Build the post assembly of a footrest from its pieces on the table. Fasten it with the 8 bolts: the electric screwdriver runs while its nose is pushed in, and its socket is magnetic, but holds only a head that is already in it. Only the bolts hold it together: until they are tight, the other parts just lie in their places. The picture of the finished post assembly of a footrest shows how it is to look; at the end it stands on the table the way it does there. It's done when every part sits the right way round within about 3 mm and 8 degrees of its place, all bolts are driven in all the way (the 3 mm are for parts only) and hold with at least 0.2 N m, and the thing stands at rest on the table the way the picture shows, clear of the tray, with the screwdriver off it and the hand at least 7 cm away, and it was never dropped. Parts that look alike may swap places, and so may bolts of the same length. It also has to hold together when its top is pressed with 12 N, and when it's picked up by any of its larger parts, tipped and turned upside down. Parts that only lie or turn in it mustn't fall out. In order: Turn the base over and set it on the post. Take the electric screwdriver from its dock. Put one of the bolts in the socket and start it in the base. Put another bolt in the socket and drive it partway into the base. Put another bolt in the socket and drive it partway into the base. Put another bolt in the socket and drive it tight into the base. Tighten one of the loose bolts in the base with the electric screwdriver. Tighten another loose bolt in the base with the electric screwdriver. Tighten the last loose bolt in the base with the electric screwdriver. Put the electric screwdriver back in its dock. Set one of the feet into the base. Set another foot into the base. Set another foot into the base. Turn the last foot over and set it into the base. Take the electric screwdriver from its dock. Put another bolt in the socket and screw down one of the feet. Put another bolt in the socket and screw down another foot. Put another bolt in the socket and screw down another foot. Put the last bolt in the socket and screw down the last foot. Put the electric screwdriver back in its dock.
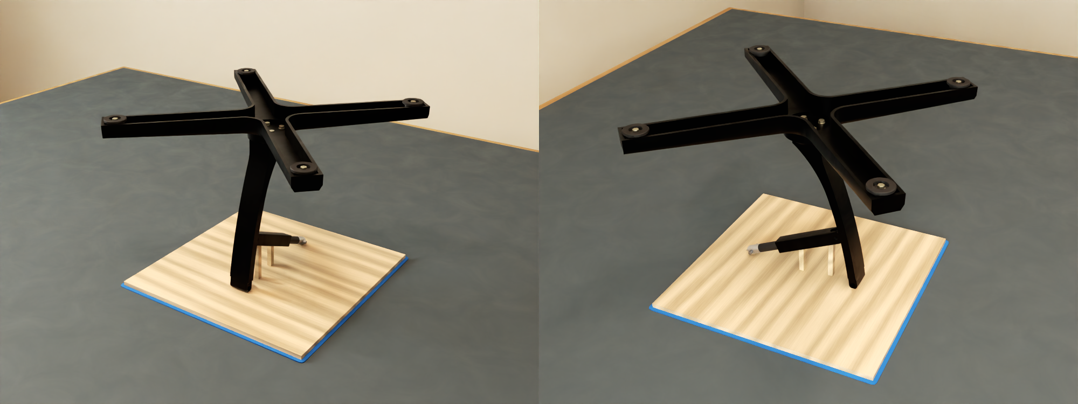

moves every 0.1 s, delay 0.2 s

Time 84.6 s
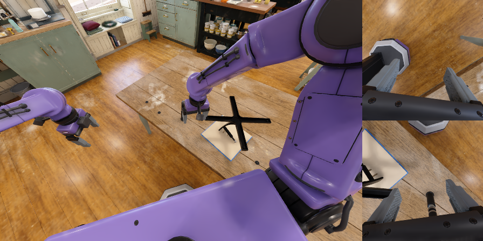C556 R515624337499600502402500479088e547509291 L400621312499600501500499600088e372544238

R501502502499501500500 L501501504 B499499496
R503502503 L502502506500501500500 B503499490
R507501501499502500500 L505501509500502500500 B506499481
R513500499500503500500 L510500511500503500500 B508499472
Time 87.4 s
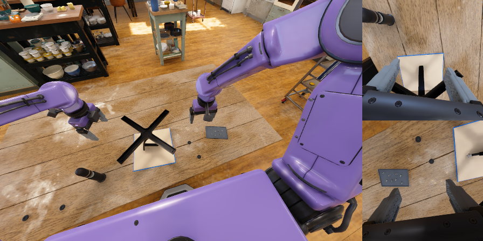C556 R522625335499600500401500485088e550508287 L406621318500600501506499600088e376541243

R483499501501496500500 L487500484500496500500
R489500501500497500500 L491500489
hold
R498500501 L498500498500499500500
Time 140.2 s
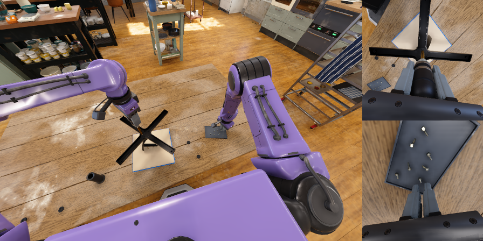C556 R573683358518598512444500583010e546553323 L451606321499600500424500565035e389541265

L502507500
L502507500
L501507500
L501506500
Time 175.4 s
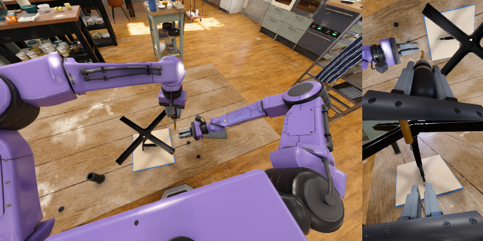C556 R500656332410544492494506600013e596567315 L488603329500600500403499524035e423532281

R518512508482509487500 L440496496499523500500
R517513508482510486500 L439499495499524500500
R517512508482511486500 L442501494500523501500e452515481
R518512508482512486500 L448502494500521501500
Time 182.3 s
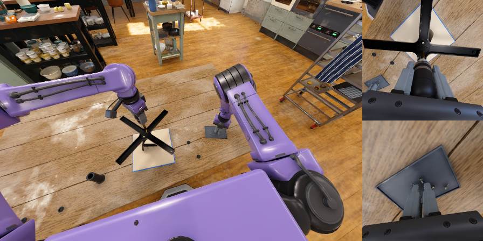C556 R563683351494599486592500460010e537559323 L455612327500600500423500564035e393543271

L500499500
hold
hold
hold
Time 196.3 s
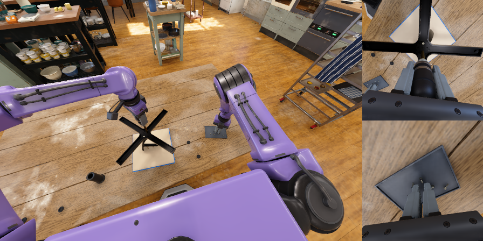C556 R563683351494599486594501465010e537558323 L455614327500600500423500564035e393544271

R500499499502475503500
R500498498502474503500
R499498499502474503500
R499498500502474503500
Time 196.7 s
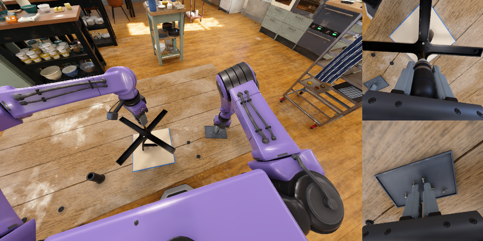C556 R563683351494599487600505493010e539557323 L455614327500600500423500564035e393544271

R500498500502474503500
R500498500502474503500
R500498499501474504500
R500498499501474503500
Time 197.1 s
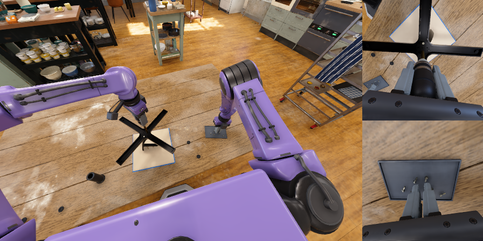C556 R563682351495599488597508523010e541555323 L455614327500600500423500564035e393544271

R500498500502475503500e505497500
R500498500502475503500
R500498499502474503500
R500498499502474503500
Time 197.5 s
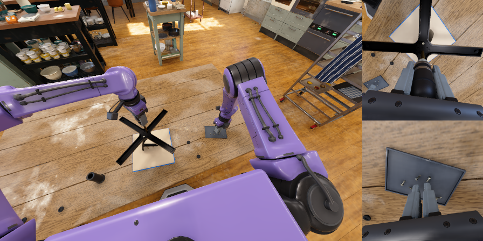C556 R562681351495599488586510549010e543553323 L455614327500600500423500564035e393544271

R500498499502474503500
R500498500502475503500
R500499499502474503500
R500499499502474503500
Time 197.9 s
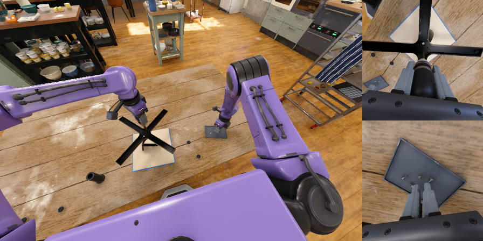C556 R562680351495599489571511570010e546552323 L455614327500600500423500564035e393544271

R500499499502474503500
R500498499502474503500
R499498499502474503500
R500498500502474502500
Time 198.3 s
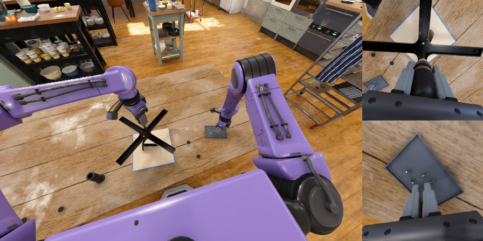C556 R562680351495599489547512587010e549550323 L455614327500600500423500564035e393544271

R500498500501474502500
R500499499501475502500
R499499499502475503500
R499499499502474503500
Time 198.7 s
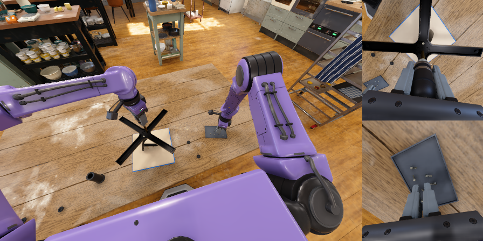C556 R562679351496599490516511598010e551549323 L455614327500600500423500564035e393544271

R500498499502474503500
R500498499502474502500
R500498499502474502500
R500498500502474502500
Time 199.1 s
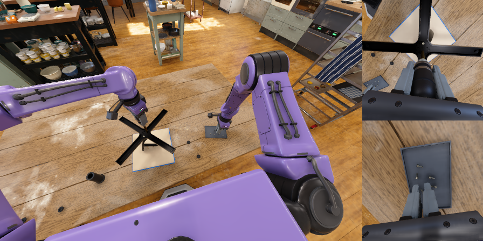C556 R561679350495599491488508599010e555548323 L455614327500600500423500564035e393544271

R500498500502474503500
R500498500502475503500
R500498499502475503500
R500498499502474502500
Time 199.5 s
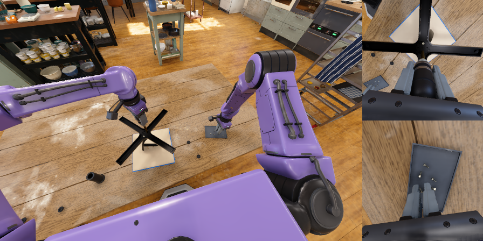C556 R561678350495600492459505591010e558547322 L455614327500600500423500564035e393544271

R500498499502474502500
R500498499502474502500
R500498499501474502500
R500498499502474502500
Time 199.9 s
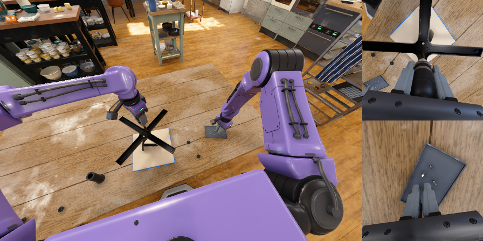C556 R561678349495600493438502578010e561546322 L455614327500600500423500564035e393544271

R499499500502475502500
R500499500501481501500
R500500500501489501500
hold
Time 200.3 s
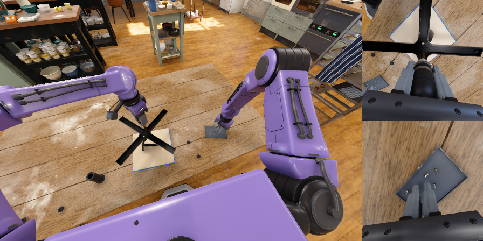C556 R561677349495600493417499556010e563545322 L455614327500600500423500564035e393544271

hold
hold
hold
hold
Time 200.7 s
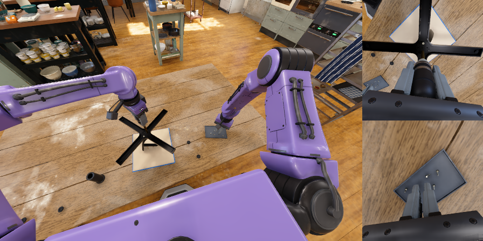C556 R561677349494600493415498552010e564545321 L455614327500600500423500564035e393544271

R500499500500494500500
R500499500501486501500
R500498500501479501500
R500499500502476502500
R500498500502475502500
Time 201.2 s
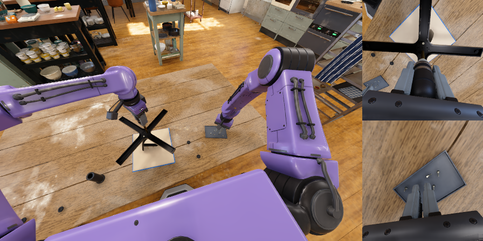C556 R561677349494600493408497539010e565545321 L455614327500600500423500564035e393544271

R500499499502474502500
R500498499502474502500
R500498499502474502500
R500498499502474502500
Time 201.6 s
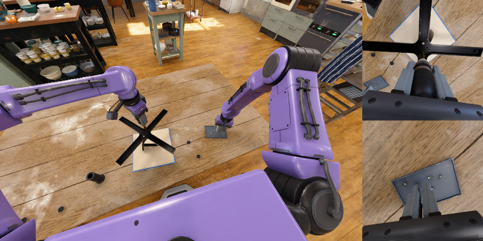C556 R561676348494600494401495511010e568545321 L455614327500600500423500564035e393544271

R500498499502474502500
R500499499502474501500
R499498500502474501500
R499498500502474501500
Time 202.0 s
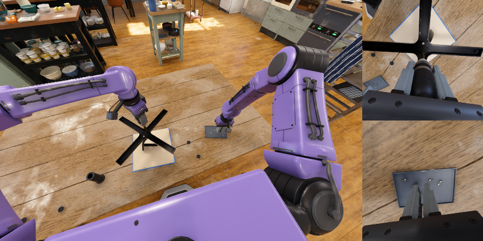C556 R561676348494600495402493481010e571544320 L455614327500600500423500564035e393544271

R499498500502474502500
R500498499502474502500
R500498499502474502500
R500498499502475501500
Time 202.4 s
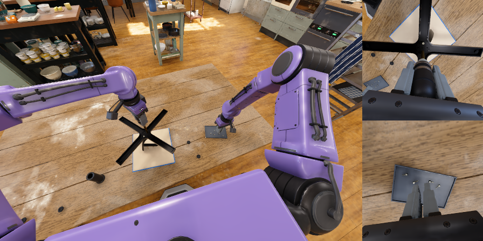C556 R561675347493600495412492454010e573544319 L455614327500600500423500564035e393544271

R500499499502474501500
R500499500502474501500
R500498500502474501500
R500497500502474502500
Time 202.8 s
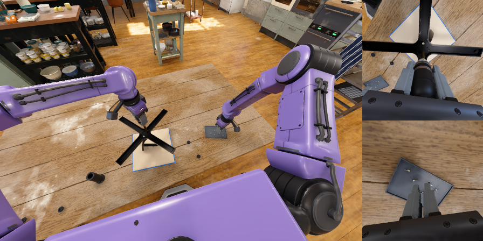C556 R562674347493600495429492430010e576544318 L455614327500600500423500564035e393544271

R500497499502474502500
R500498499502474501500
R500498499502474501500
R499499499502475501500
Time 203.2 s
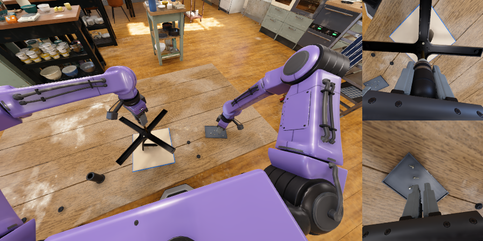C556 R562674347493600496449493414010e579544317 L455614327500600500423500564035e393544271

R499499499502475501500
R499499499502474501500
R500498499502474501500
R500498499502474501500
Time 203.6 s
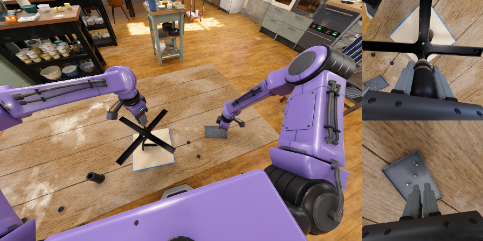C556 R562673346493600496479494402010e582544316 L455614327500600500423500564035e393544271

R500498499502474501500
R500499499502474501500
R500499500502474501500
R500499500502474501500
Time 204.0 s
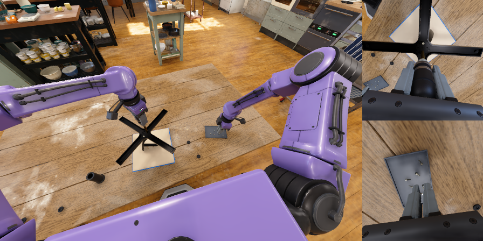C556 R562673346493600496508497400010e585544315 L455614327500600500423500564035e393544271

R500499500502474501500
R499506499502475501500
R499516500502477501500
R500524500501482501500
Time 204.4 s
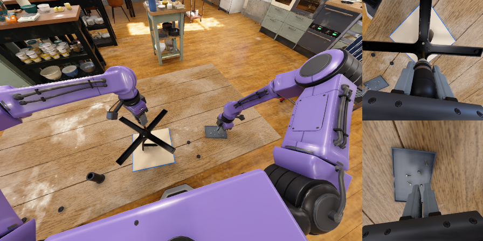C556 R562673346493600496533499406010e589546314 L455614327500600500423500564035e393544271

R501527500
R500523500
R500517500
R499510500
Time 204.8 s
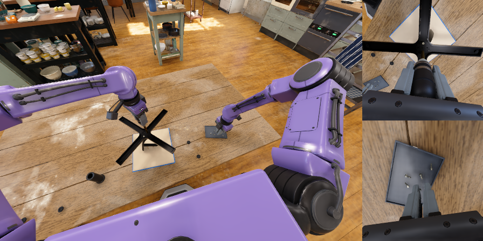C556 R562681346493600496547500412010e589552316 L455614327500600500423500564035e393544271

R500505500
hold
hold
hold
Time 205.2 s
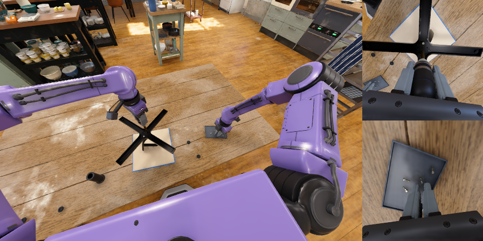C556 R562683346493600496547500412010e588554317 L455614327500600500423500564035e393544271

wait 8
R500501500
R501503501
R501505501
R501506501
R500507500
R500506500
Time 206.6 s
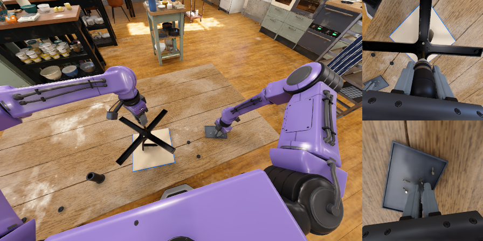C556 R563684346493600496547500412010e588555318 L455614327500600500423500564035e393544271

R500506500
R500505500
R500500500 L500499500
hold
